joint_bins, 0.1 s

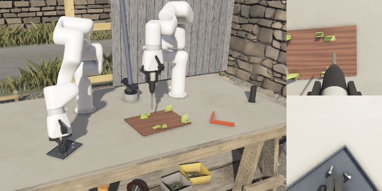R joints -7 19 -19 134 59 18 -84, 492 -553 33, 34 3 -94, 8 -100 0, 1. L joints 55 12 -9 94 2 74 45, 429 -61 280, 0 0 -100, 0 -100 0, 34. Camera 1772 -748 765, -84 40 -36, 43 91 1

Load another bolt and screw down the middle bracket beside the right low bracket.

131 125 125 129 122 129 136 0 128 128 128 128 128 128 128 57
